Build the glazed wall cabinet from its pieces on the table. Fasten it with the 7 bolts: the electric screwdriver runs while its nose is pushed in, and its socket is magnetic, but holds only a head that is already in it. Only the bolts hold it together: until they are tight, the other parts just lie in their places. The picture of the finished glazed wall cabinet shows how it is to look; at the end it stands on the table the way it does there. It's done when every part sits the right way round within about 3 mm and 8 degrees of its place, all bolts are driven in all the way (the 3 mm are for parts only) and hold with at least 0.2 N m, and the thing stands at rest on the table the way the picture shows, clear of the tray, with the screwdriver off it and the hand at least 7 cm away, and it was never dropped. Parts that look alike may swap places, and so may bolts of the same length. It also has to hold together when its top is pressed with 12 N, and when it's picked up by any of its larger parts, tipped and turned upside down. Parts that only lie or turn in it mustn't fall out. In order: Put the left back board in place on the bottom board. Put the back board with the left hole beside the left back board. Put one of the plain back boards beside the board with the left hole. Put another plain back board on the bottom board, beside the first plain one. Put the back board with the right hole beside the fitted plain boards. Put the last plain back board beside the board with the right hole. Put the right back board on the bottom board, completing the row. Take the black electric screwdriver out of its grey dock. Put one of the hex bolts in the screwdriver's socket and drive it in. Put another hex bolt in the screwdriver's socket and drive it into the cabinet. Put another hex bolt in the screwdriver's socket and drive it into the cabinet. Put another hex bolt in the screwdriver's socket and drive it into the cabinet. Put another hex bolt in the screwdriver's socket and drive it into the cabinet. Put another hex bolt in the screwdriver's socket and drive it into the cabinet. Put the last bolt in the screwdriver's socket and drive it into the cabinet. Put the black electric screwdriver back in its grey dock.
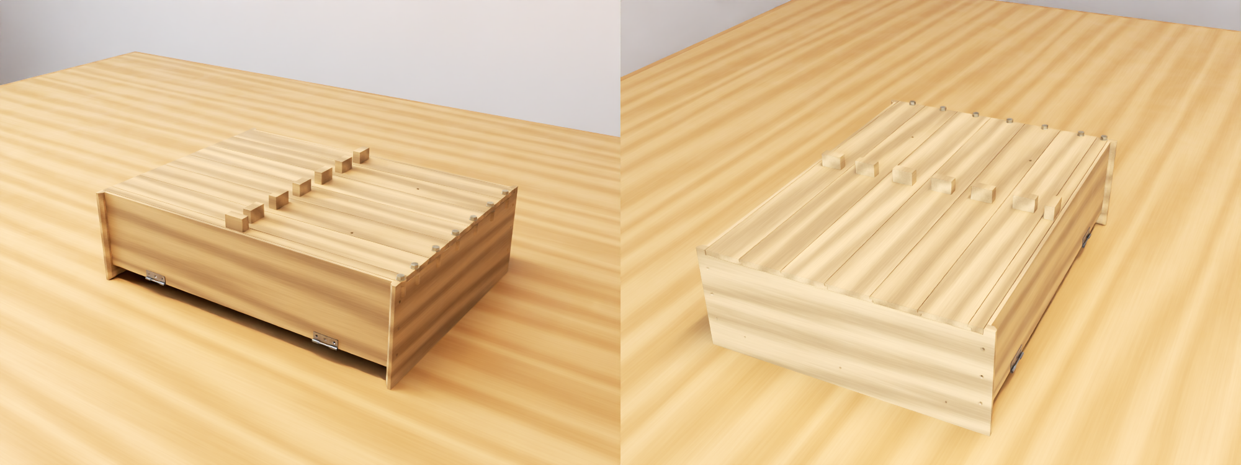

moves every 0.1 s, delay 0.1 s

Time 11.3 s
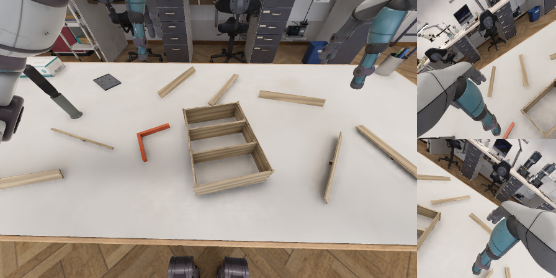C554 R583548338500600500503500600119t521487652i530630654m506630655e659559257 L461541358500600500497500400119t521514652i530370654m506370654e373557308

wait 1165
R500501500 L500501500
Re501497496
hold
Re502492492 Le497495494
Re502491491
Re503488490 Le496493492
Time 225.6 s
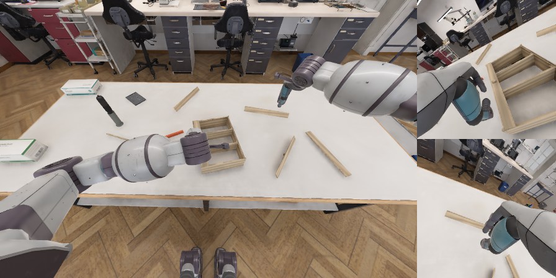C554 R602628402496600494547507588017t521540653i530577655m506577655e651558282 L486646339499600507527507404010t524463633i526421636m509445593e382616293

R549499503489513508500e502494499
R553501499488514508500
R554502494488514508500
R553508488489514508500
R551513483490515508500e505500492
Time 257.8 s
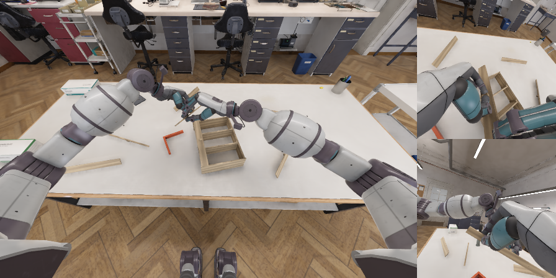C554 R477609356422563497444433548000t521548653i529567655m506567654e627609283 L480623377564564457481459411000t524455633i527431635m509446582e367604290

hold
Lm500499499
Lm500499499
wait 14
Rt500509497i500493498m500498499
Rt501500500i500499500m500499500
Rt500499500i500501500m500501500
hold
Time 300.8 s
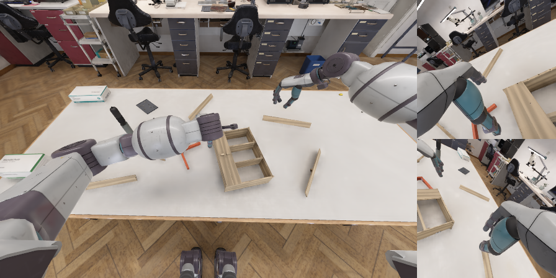C554 R594622393500600500431500573038t521522656i528598658m507564640e655570271 L495646362497599510530511405119t522514651i530376655m506370654e393610307

Rt501465496i494532495m502491455
Rt500477496m501499477
hold
Rm500500496
Rm500501496
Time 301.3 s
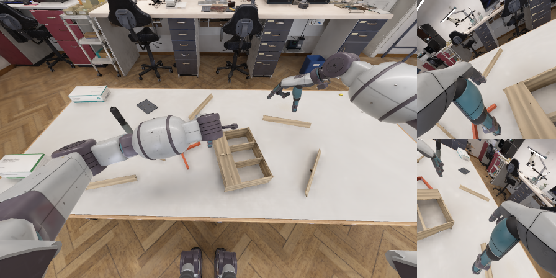C554 R594622393500600500431500573085t521486652i522629653m508553596e655570271 L495646362497599510530511405119t522514651i530376655m506370654e393610307

hold
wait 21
L500500501t499491502i500497499m500501500
L498501505499499499500t499488502i500501499m500505500
L496503512497497499500t500486501i500504499m500508500
L492507523495494498500t500488500i500506499m500510500
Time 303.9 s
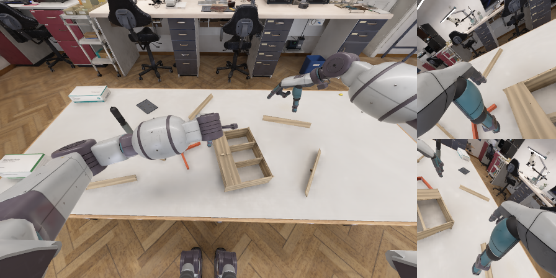C554 R594622393500600500431500573086t521486652i522629653m508554593e655570271 L495646364498600509530509405108t521505653i530379656m506373654e393610307

L489510533493491497500t500489500i500505498m500511500
L485513542491489496500t500489500i500506499m500511500e507497506
L482513549489487495500t500489500i500508500m500511500
L479513553489486495500t500489500i500509500m500511500
L478515553489486495500t500489500i500510500m500511500e515496512
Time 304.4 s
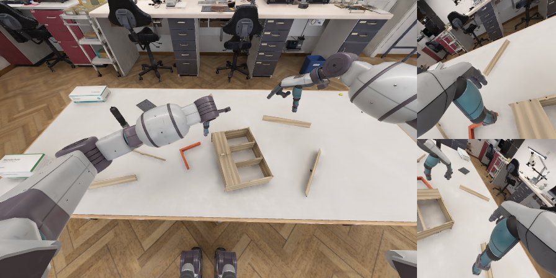C554 R594622393500600500431500573086t521486652i522629653m508554593e655570271 L489652382504600494547493412077t521487653i530389655m506390654e398609310

L480515552490487494500t500491500i500511500m500511500
L481514552490487492500t500492500i500511500m500511500
L481513550490487491500t500492500i500511500m500511500
L479513549490488490500t500492500i500511500m500511500e520491514
L480514547491488488500t500492500i500511500m500511500
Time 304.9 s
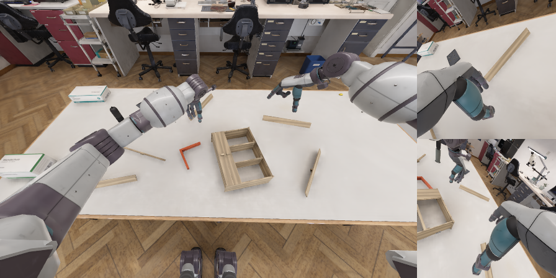C554 R594622393500600500431500573086t521486652i522629653m508554593e655569271 L480659407519595476563469429046t521473653i530406655m506408655e408606317

L481515545491488487500t500492500i500511500m500511500
L480515543491488488500t500491500i500511500m500507500
L479513543492488489500t500498500i500505500m500505500
L483513538493490490500t500498500i500505500m500504500
L488514531495491491500t500501500i500501500m500501500
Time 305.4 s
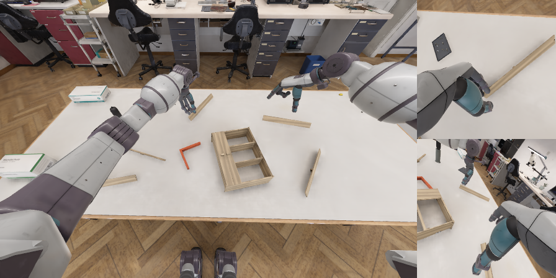C554 R594622393500600500431500573086t521486652i522629653m508554593e655569271 L471666429545583466566444450022t521464653i530421655m506421655e424598327

L495514523496493494500t500496499i500504499m500501499
L500515515498495496500t501491498i500506498m500502499
L506516506499497498500t501491498i500506498m500503499
L508516499i500504499
L508512497t500497499i500502500m500502500
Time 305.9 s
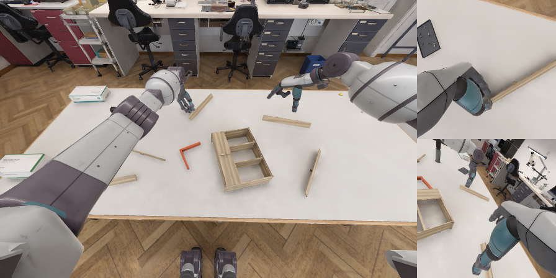C554 R594623393500600500431500573086t521486652i522629653m508554593e655570271 L471673436556575464563434460009t522456651i530428653m506424654e440588333

L505509497
L503506498t499506502i500495502m500498501
hold
Lt499506502m500496501
L501502499
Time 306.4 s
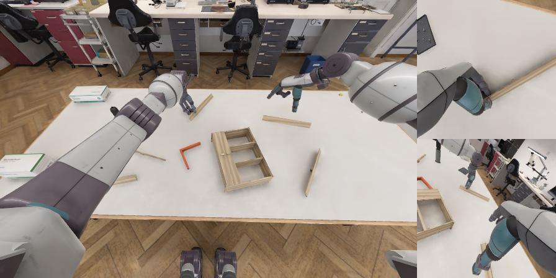C554 R594622393500600500431500573086t521486652i522629653m508554593e655570271 L473676436555576465564435460014t522459653i530425655m506426653e440590332

Lm500495502
hold
Lm500495502
Lm500495502
Lm500495502
Lm500494502
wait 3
Lm499494502
hold
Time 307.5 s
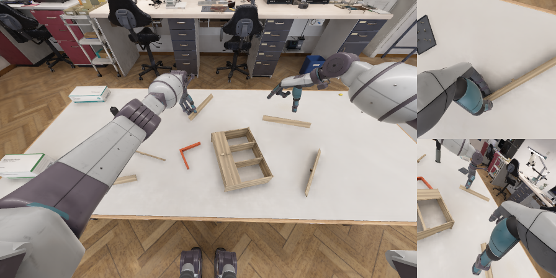C554 R594622393500600500431500573086t521486652i522629653m508554593e655570271 L473675436555576465564435459016t521461653i530424655m505424654e440591332

Lm499493502
hold
Lm500493502
hold
hold
hold
hold
hold
hold
Lm500493502
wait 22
Lm500492502
hold
hold
Li500501500m500494502
Lt500496500i500505500m500502501
Lt500495500i500506500m500504500
Lt500495500i500506500m500505500
Lt500495500i500506500m500505500
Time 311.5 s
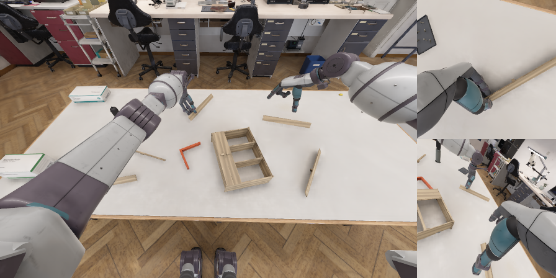C554 R594622393500600500431500573086t521486652i522629653m508554593e655570271 L473676435555576465564435460007t521456653i530430655m506428654e440591332

Lt500496500i500506500m500505500
Lt500496500m500505500
Lt500499500i500503499m500501500
Lt501492497i500506497m500501499
Lt501485495i500510496m500503498
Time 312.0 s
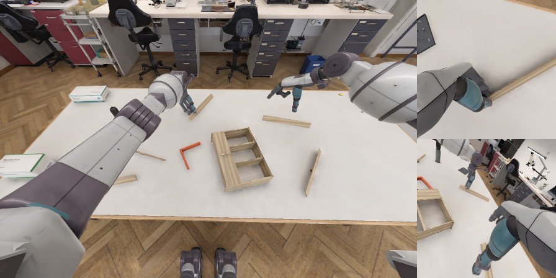C554 R594622393500600500431500573086t521486652i522629653m508554593e655569271 L473676435555576465564435460001t521455654i530433655m506432655e440591332

Lt502481493i500513495m500505497
Lt502483494i499513495
Lt502483494i499513495
hold
hold
hold
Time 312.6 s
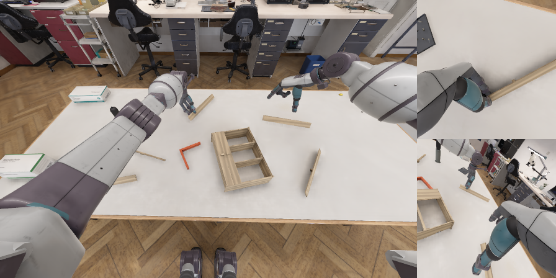C554 R594622393500600500431500573086t521486652i522629653m508554593e655570271 L473676435555576465564435460000t521453653i530434655m505432654e440591332

hold
hold
Li499513495
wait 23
Li499514495
hold
hold
hold
hold
hold
hold
hold
hold
hold
hold
Rt500507502i500492502 L500499500
Rt500510502i500488502 L500496500
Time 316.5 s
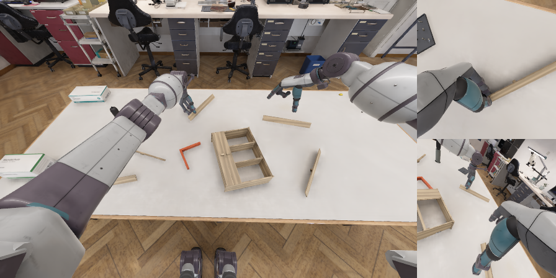C554 R594622393500600500431500573086t521486652i522629653m508554593e655570271 L473676435555576465564434460000t521453653i530434655m505432654e440591332

Rt500513501i500486501 L500491500
Rt500512500i500489500 L500485500i499514494
Rt500509500i500490500 L500479499
Rt500509500i500490499 L500474498501501499500
Rt500509499i500489493 L500473497503503498500e473505494
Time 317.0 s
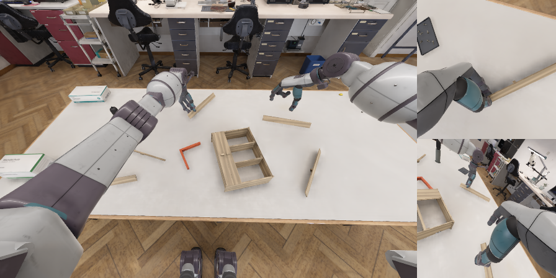C554 R594622393500600500431500573058t522504654i522609655m508554593e655570271 L473669435555576465564435460000t521453653i530435655m506433654e434593331

Rt500510496i501490488 L502475494505506496500
Rt501510489i502491484 L503478490507508494500
Rt502510484i503492487 L504484485509510492500
Rt502508484i502491493 L505486484511512491500m501504499
Rt501508490i501490498 L506487483512513490500
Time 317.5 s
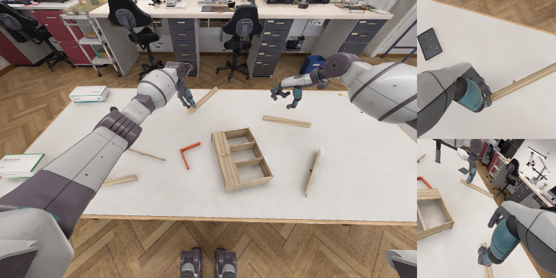C554 R594623393500600500431500573032t524521640i525591636m508554593e655570271 L474659431557576468553436444000t521453653i530435655m506433654e416601323

R499499500t500509496i501490500 L506488482513514490500
R496499498501498501500t500510499i501495500 L506489482513513490500m500505498
R491498495502495502500i500496500 L507489482513513490500
R485496491503491503500t500503500i500498500 L507488482512513490500
R479494489504487504500 L507487482512514490500
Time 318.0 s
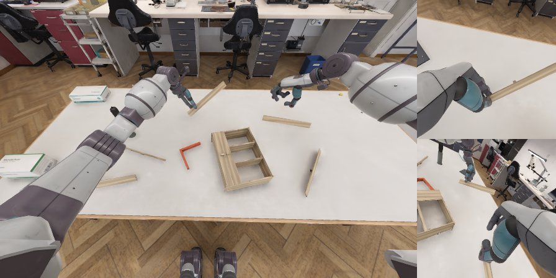C554 R592622392498600502428498569014t524533634i526581636m508554593e655570270 L478652422561574471529445421000t521453653i531435655m506432654e402612311

R473493486505484505500t500502500 L506487483513514490500
R469492484505482506500t500503500 L506488484513513490500
R467491483505482507500t500501499i500497499m500500499 L505489484512513490500e483512480
R467492483505481508500t501504498i501495498m500500496 L506488483512513490500t503482494
R468494483506481508500t501505497i501494497 L506489483513513490500
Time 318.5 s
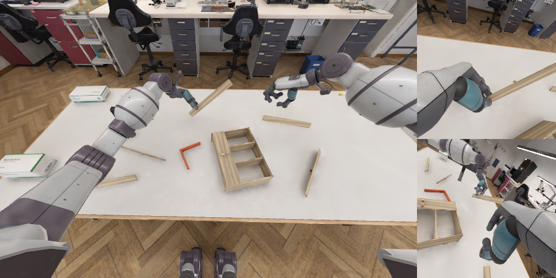C554 R577618385488599509412485546011t524535633i526578635m508554592e655574270 L481646413565570472501462408000t521453653i531435655m506432654e394617301

R469493483506481507500t500501501i500502501m500500502e495508504 L506489484513513490500
R469493483506481507500m500500503 L505489483512514490500
R469492485505481507500 L505488483512514490500
R468494485505481507500t500499500m500500501 L506490483512513490500
R468492486505481507500 L507489484513513490500
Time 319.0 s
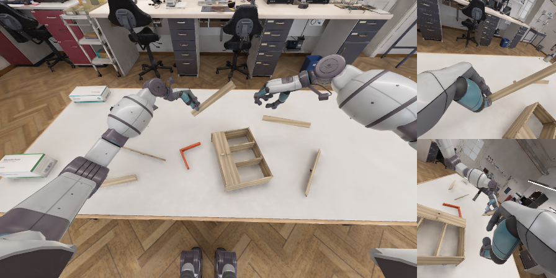C554 R560614377473595513405471513009t524537634i526579635m508554592e652579272 L484640405569566471474485404000t522453653i531435655m506432654e391623293

R468491485505481507500 L507487484513513491500
R468492484505481507500e487512515 L507488483512513491500
R468493484506480507500 L506488483512514490500
R469492484506481507500 L506490482512514490500
R468492484505481507500 L507489483512513491500
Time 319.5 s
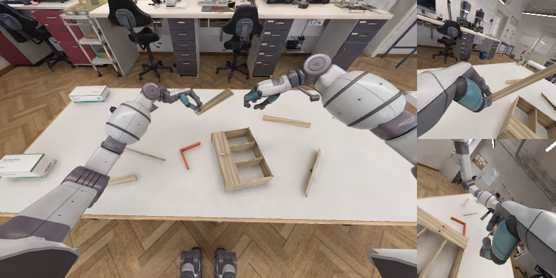C554 R544609369457590512411461478010t524537633i526579636m508554593e645586279 L488633396572562469453512413000t522453653i531435655m506432655e392628288

R467492485505481506500e481511520 L508488483512513491500
R467492485506481506500 L508489483512514491500
R467491485506481507500 L507489484513514491500
R468492484505481507500 L507488484513514491500
R469492484505481507500 L507488483512514491500
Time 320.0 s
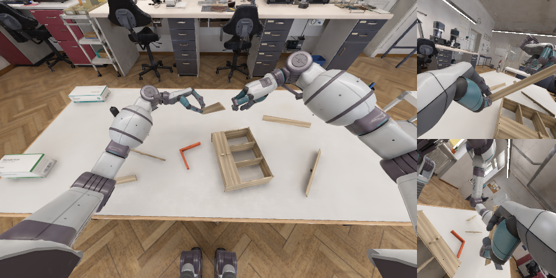C554 R527605361444583505428455447010t524537633i526579636m508554593e635592288 L491627387574558466439538431000t522453653i531435655m506432655e398633286

R469492484506481506500e475507521 L507488484512514491500
R468493484506481506500 L508488484512514491500
R468493485506481506500 L507487484512514491500
R468495486505482506500 L508488483512514491500
R471497488504485505500e474506519 L507488484512514491500
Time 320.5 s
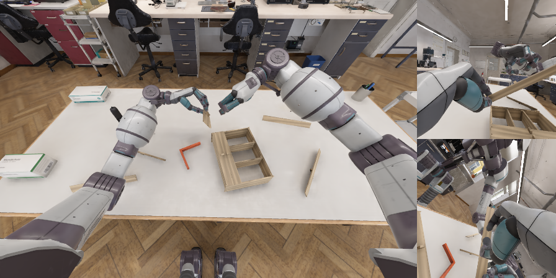C554 R511601353436576494455456422010t524537633i526579636m508554593e621597299 L495621379574554461433561457000t521453653i531435655m506432655e406635288

R474501490503488504500 L508487485512513492500m500505497
R480507493502493502500 L506489486510512493500
R484509495501496501500 L506490488509511494500
R490508498 L503493491506508495500
R494506499 L502495495504505497500
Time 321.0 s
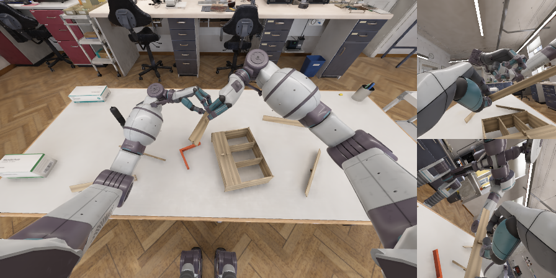C554 R500603349434574487469458415010t524537633i526579636m508554593e613600304 L498615371573553457436575483000t521453653i531435655m506432654e412635291

L501499497
R499501499 L501499499
hold
hold
Lt504482494
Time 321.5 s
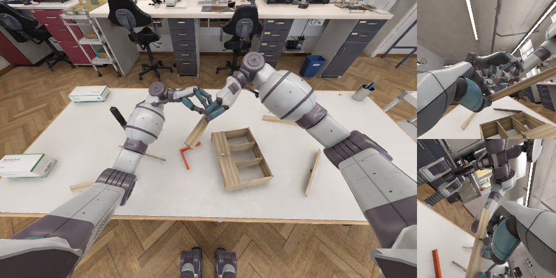C554 R499604348434574487469458415010t524537633i526579636m508554593e613600304 L498614370573552456437577486000t522453653i531435655m506432654e413635292

hold
hold
Lm501506498
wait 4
Lm500505497
hold
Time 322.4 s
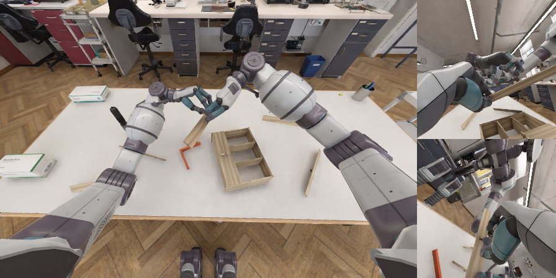C554 R499604348434574487469458415010t524537633i526579636m508554593e613600304 L498614370573552456437577486000t522453653i531435655m506432655e413635292

hold
hold
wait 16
R499502500501500500500
R497504499502501500500
R496505498503501500500
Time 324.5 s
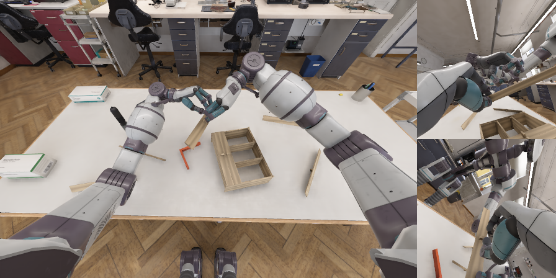C554 R498605348434574488469459414010t524537633i526579636m508554593e613600304 L498614370573552456437577486000t522453653i531435655m506432654e413635292

R496505498503501500500
R497505499503501501500
R497505499503501501500e503500498
R496505499
R496504499
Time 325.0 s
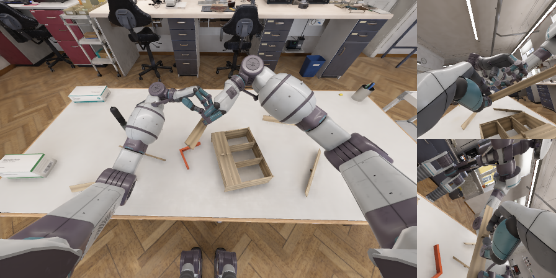C554 R496607348433574493468463413010t524537633i526579636m508554593e614601303 L498614370573552456437577486000t522453653i531435655m506432654e413635292

R495505500
R495504500
R495504500
R496504500
R497504500
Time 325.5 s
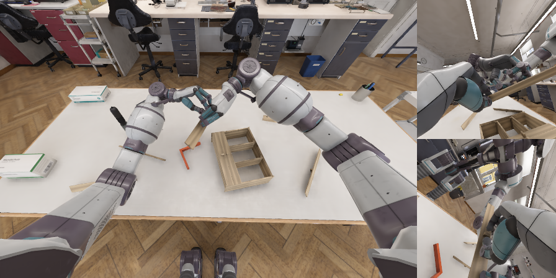C554 R494609348433574493468462413010t524537633i526579636m508554593e612602303 L498614370573552456437577486000t522453653i531435655m506432654e413635292

R497503500
R498502500
hold
Rt500502500i500498500 Li498512495
Rt500505500i500495500
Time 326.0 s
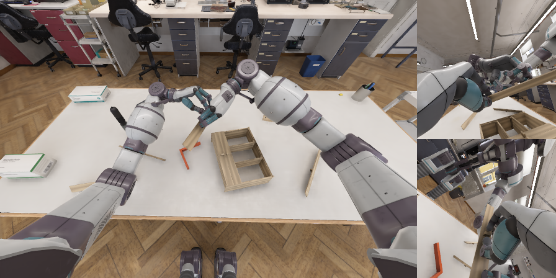C554 R493610348433574493468463413009t524537633i526579636m508554593e612603303 L498614370573552456437577486000t521453653i530435655m506431654e413635292

Ri500495500 Li499512495
Ri501495500
Rt500502500i501495500 Lm501506497
Rt500502500i501495500
Rt500503500i501495500
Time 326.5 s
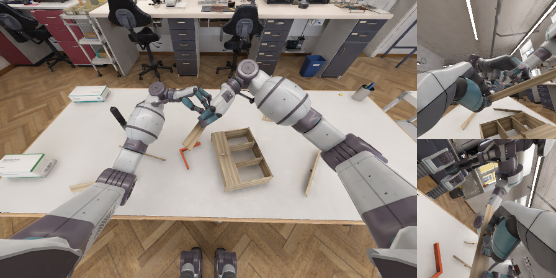C554 R493610348433574493468463413000t524543633i527571636m509554593e612603303 L498614370573552456437577486000t521453653i530435655m507431654e413635292

Rt500504500i500500499
R500500500t500504500 Lt505482494m500506498
Rt500500499i500498499
Rt500501499i500494499m500500498
Rt501502498i501492498m500499496
Rt501504498i501493497
